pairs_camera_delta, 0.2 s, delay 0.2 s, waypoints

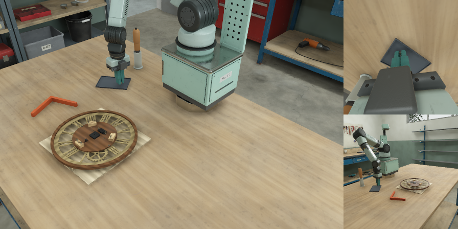R -239 -157 1426, -2 79 61, -77 38 -52, 6. Camera 791, 2 -79 -62

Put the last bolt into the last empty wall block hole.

position x=+1 y=+0 z=+1 rotation rx=-0.2 ry=+7.1 rz=+5.5 grip=-3
